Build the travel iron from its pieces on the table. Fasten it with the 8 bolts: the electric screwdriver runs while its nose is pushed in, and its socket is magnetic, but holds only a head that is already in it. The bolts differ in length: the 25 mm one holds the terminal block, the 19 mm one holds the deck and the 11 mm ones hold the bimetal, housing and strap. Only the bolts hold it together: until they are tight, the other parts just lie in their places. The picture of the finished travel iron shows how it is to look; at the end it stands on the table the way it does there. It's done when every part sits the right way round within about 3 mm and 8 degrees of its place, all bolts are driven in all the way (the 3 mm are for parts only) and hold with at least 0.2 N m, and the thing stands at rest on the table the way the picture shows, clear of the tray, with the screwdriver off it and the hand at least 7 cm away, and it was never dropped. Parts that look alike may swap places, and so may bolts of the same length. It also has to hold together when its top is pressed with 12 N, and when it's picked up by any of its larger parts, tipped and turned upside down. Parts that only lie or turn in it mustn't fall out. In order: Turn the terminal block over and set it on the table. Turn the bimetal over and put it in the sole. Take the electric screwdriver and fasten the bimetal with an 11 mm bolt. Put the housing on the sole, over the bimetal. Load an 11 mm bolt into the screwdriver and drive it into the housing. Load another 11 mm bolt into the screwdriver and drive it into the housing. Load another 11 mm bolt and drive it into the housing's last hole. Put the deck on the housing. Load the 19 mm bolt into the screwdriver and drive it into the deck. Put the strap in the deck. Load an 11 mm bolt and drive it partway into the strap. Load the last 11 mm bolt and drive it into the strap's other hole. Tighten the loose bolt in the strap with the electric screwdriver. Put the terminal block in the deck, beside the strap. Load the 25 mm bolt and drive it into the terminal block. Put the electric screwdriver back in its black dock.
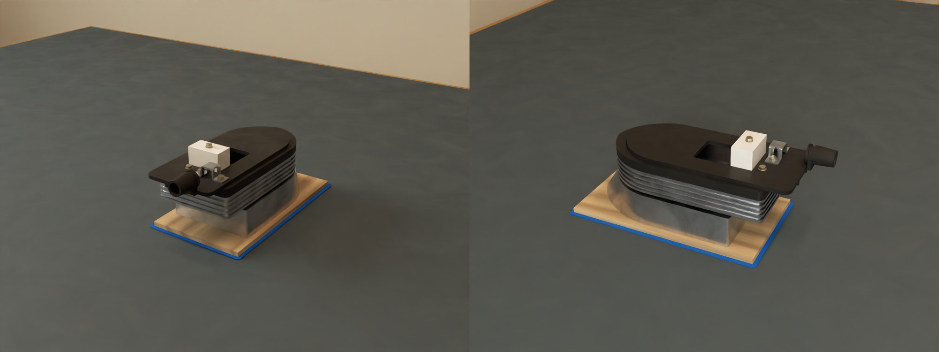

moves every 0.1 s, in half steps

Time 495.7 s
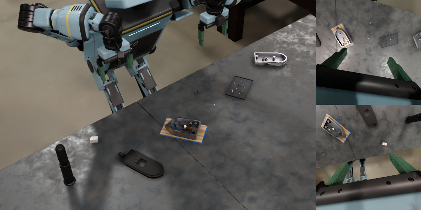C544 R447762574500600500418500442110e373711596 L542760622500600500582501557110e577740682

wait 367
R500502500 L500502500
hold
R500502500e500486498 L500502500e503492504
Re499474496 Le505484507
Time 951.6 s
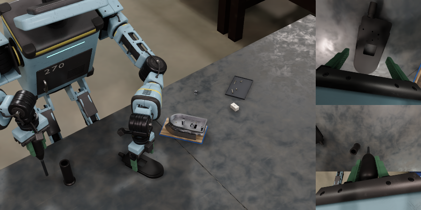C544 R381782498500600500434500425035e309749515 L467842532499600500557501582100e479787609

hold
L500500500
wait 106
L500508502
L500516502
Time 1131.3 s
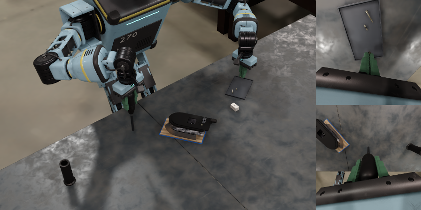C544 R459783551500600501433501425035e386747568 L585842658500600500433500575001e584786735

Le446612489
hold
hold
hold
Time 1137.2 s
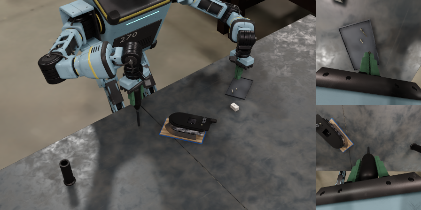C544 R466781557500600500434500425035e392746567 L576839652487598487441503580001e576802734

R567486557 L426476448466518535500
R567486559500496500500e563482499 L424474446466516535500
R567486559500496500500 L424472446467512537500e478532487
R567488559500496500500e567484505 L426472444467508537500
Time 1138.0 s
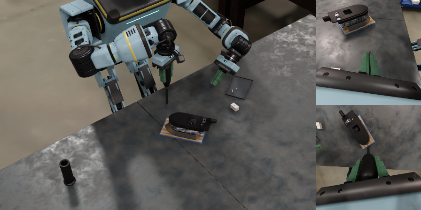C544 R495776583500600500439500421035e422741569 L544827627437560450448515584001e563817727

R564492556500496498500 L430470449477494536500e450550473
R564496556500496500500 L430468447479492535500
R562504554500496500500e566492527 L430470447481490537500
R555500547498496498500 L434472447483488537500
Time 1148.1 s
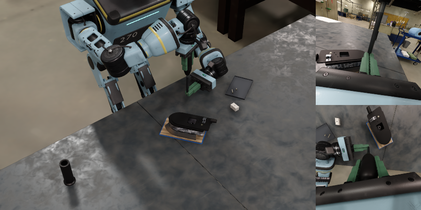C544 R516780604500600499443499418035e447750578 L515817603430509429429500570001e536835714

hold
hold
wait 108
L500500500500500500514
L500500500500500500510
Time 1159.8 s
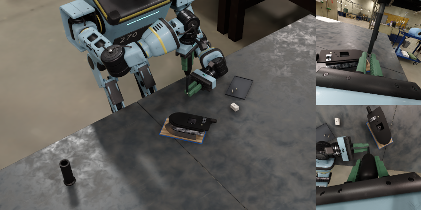C544 R516781604500600499443499418035e447749578 L515817604430509429428500570011e536835715

R503490494e496480501 L523500521504502497500
R508486485e494470501 L534504530509502491500
R516490468e494462503 L547512536515504480500e549476521
R523494450e497458506 L556518539524506470500
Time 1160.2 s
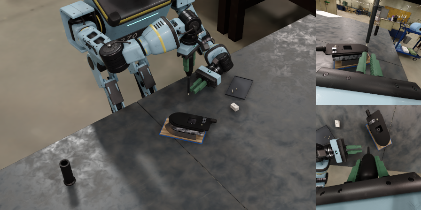C544 R517779600500600499443499418035e446744578 L523819610430519431430501571011e543833719

R533494435e506466511 L564522540531508463500
R538508426 L565534544539506460503
R540504426 L571526545541502458500
R537512428 L571530547543498460495
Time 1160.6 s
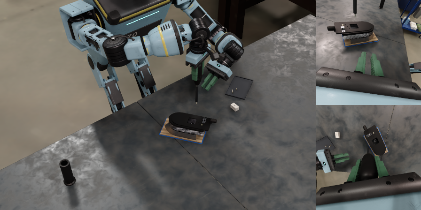C544 R526780584500600499443499418035e450740582 L537825619439556444433501574014e560821722

R530516441 L575526546543492462500
R522524457 L577526548543488464500
R515530474 L580526552544484466500
R506534487e502514500 L582524553546480465500
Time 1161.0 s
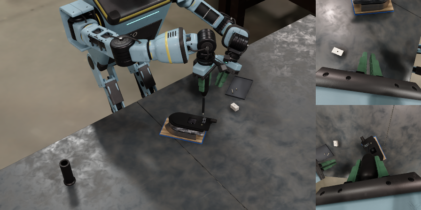C544 R531785574500600499443499418035e455743585 L554831630463585464426496567009e571810722

R502534498 L582522551544476466500
R500526500 L577522548540474466500
R500516500 L571520543534476469500
R500510500 L558524538529480476500
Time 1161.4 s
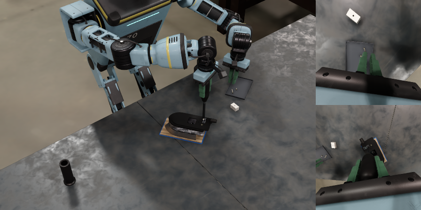C544 R531791574500600499443499418035e455746584 L571836641490599488414498551009e576805721

L540528527522486483500
R500500502 L525528517512490488500
L511522509
L503514504502498498500
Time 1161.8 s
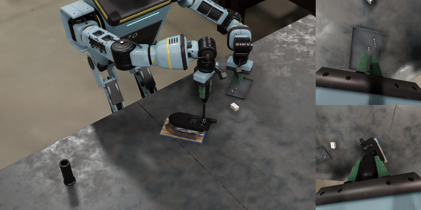C544 R531792574500600499443499418035e455747584 L578842645500600499410500544009e576804721

hold
L498502498
hold
L500500500
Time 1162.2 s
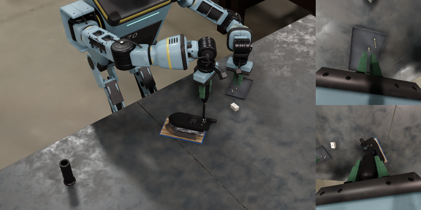C544 R531792574500600499443499418035e455747584 L577842645500600499410500543009e576805721

hold
hold
hold
hold
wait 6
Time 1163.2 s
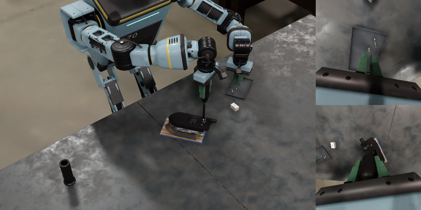C544 R531792574500600499443499418035e455747584 L578842645500600499410500543009e576805721

hold
hold
hold
hold
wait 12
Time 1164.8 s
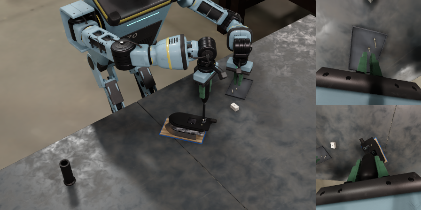C544 R531792574500600499443499418035e455747584 L577842645500600499410500543009e576805721

hold
hold
hold
hold
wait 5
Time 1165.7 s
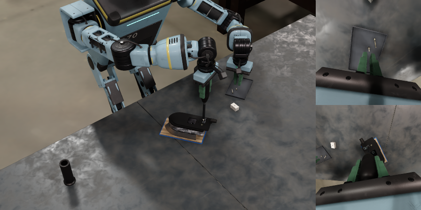C544 R531792574500600499443499418035e455747584 L577842645500600499410500543009e576805721

hold
hold
hold
hold
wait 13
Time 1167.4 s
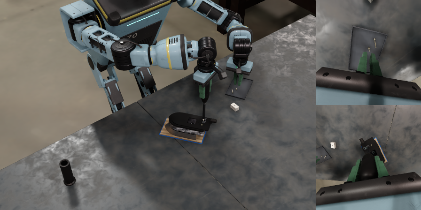C544 R531792574500600499443499418035e455747584 L577842645500600499410500543009e576805721

hold
hold
hold
hold
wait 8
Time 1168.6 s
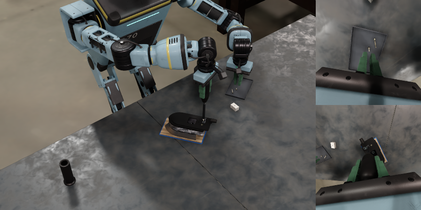C544 R531792574500600499443499418035e455747584 L577842645500600499410500543009e576805721

hold
hold
hold
hold
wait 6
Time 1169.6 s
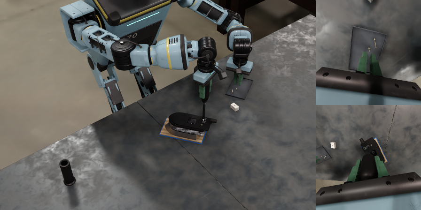C544 R531792574500600499443499418035e455747584 L577842645500600499410500543009e576805721

hold
hold
hold
hold
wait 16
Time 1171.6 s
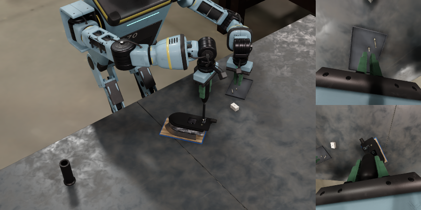C544 R531792574500600499443499418035e455747584 L577842645500600499410500543009e576805721

hold
hold
hold
hold
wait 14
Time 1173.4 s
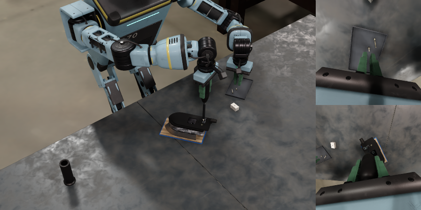C544 R531792574500600499443499418035e455747584 L577842645500600499410500543009e576805721

hold
hold
hold
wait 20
L500502500
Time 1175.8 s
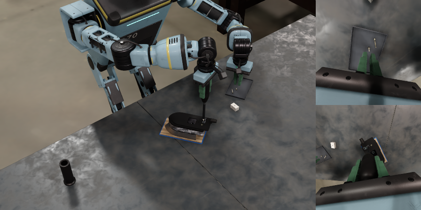C544 R531792574500600499443499418035e455747584 L577842645500600499410500543009e576805721

R500500500 L500506500500498500500
R500502500 L498510500500496500500
R500502500 L498512500500496500500
R500502500 L500512500500496502500
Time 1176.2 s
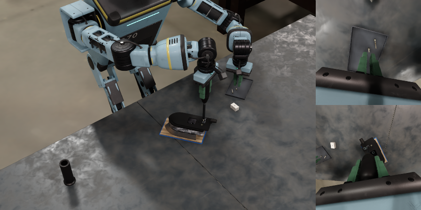C544 R531793574500600499443499418035e455747584 L577844645500600499409500541009e575806721

R500502502 L500512502500496502500
R500502502 L500510500
R500502500 L500510500500498500500
R500502500 L500510500500498500500
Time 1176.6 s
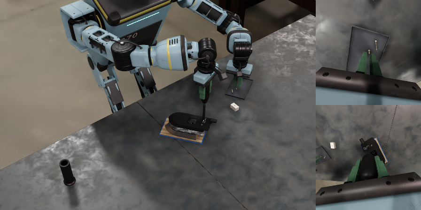C544 R531793574500600499443499418035e455747584 L577847645499600499408500539009e575806722

R502504500 L500512500
R502504500 L500512500
R500506500 L500508502
R500506500 L500506502500500498503
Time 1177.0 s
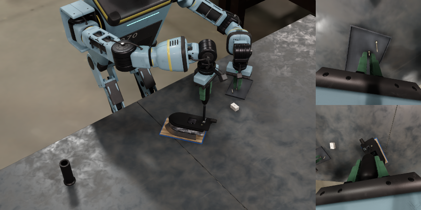C544 R532795574500600499443499418035e455748584 L577849645499600499408499539009e574807722

R500508500 L500504500500500498503
R500508500 L500502500500500500495
R500508500
R500510500
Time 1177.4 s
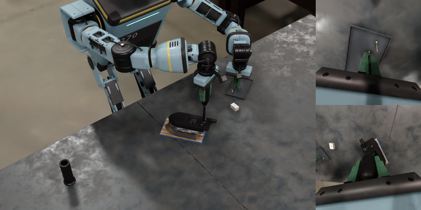C544 R532796574500600499443499418035e455749584 L577849646500600499408500539004e574807722

R500514500 L500502498
R500514500
L497502496
L497502494
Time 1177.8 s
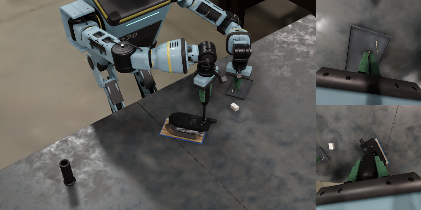C544 R532797574500600499443499418035e455750584 L577849645500600499408500539004e574807722

L497502492
L497502494500500500495
L499502496
hold
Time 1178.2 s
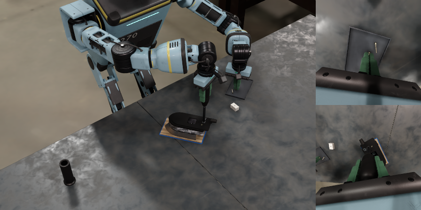C544 R532797574501600499443499418035e455750584 L577849645500600500408500539002e574808721

R500512500
hold
hold
hold
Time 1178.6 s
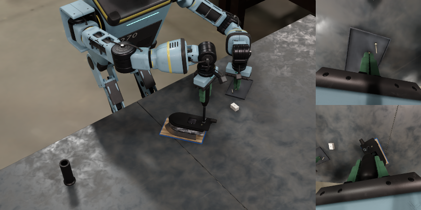C544 R532797574501600499443499418035e455750584 L577849645500600500408500539001e574808721

hold
hold
hold
R500506498
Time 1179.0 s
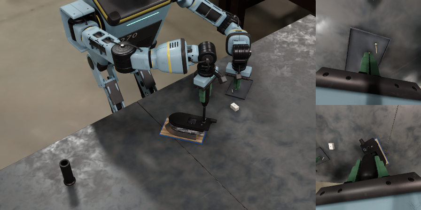C544 R532797574501600499443499418035e455750584 L577849645500600500408500539001e574808721

R500502498 L500500500
R500498500 L500498500
R500496500 L500494500
R500494500 L502490500
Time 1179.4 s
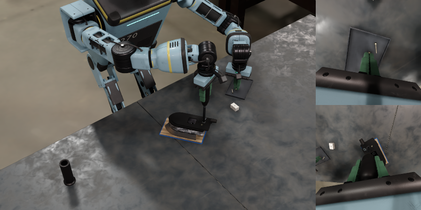C544 R532797574500600499443499418035e455749584 L577849645500600499408500539001e574808721

R500490500 L502488500
R500484500 L500488500
R498484500 L498488500
R498486502 L500490500
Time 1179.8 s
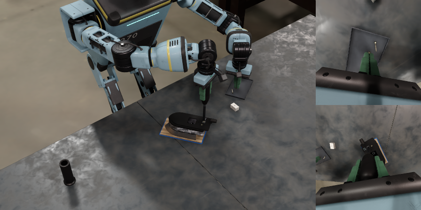C544 R532794574500600499443499418035e455748584 L577846645500600499408500539001e574807720

R500488500 L500490500
R500488500 L500490500
R500488500 L500490500
R500490500 L500490500
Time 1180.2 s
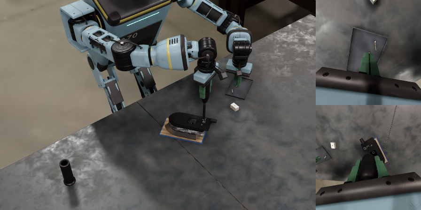C544 R532792574500600499443499418035e455747584 L577844644500600499408500539001e575806720

L500490500
R500498502 L500488500
L500490500
L500492500
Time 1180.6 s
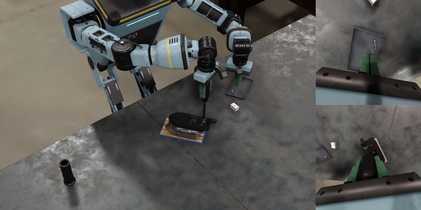C544 R532792574500600499443499418035e456747584 L577842644500600499408500539001e575806719

R500498500
L500498500
hold
hold
Re546652542 Le436568475
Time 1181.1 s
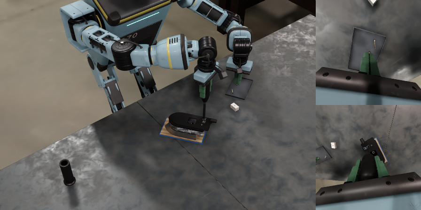C544 R532792574500600499443499418035e456747584 L577841644500600500408500539001e575805719

hold
L497506506502498502500
R481508482504512501500
R486510490
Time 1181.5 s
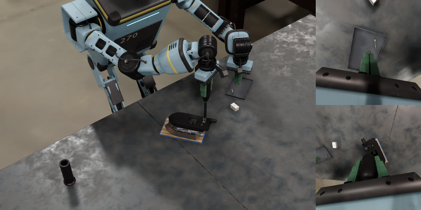C544 R532791574501600499443500418035e461766589 L577841645500600499408500538001e568814716

R496500499
hold
L500502500
hold
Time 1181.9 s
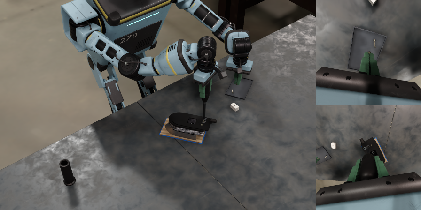C544 R531792574501600499443499418035e461766589 L577841645499600499408500538001e568814716

hold
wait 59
R500496500 L498498498
R500492502 L491496493497504505500e498492502
R499484506 L480492485489508512500e503488506
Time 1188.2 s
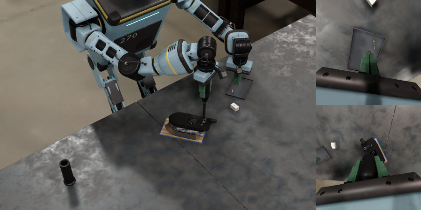C544 R531791574501600499442499418035e461766589 L576841644498600498408499540001e568814716

R494476515e490478489 L466488472482512519500e511484509
R488470528e481474480 L451486464477516525500e513490504
R481460539e476468475 L439476454472520532500
R475460552e472468476 L430472447469522539500
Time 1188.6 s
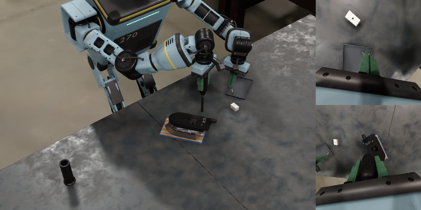C544 R529785580501600498443499418035e458761586 L566837636479596483415490551001e569813716

R470460559502500500500e473470480 L428470447467524539500
R470464561e477472483 L428468447467524537500
R470474559e480474485 L428470449467524539500
R469480557e480472487 L429470451467524539500
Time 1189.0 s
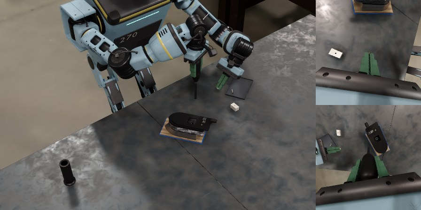C544 R523778592501600499443500418035e453755581 L550830624448579468430482569001e563818711

R475486552e480472489 L431466451467522539500
R479496541e485478492 L429466451467522539500
R486500528e489484493 L431466451467524537500
R490500517 L433466453467524537500
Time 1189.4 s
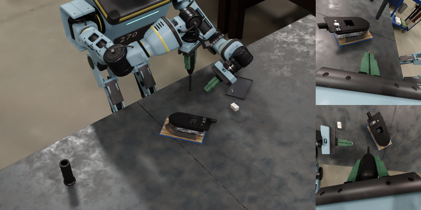C544 R518777602501600499443500418035e449750579 L535822613423551463449485585001e554822702

L432474459467524539500
L435476465469522537500
L438486474474520532500
L447492481477516525500
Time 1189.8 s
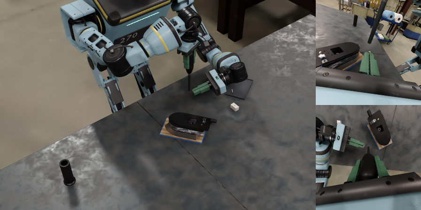C544 R517777602501600499443500418035e449750579 L520818605407519469468494595001e544826692

L464498489484510518500
L477500495491506511500
R500498502
hold
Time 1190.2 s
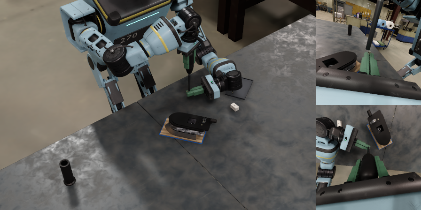C544 R517777603501600499443500418035e449750579 L514817603404508473473500596001e539827689

L500502500500500500500
hold
hold
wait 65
R496500503
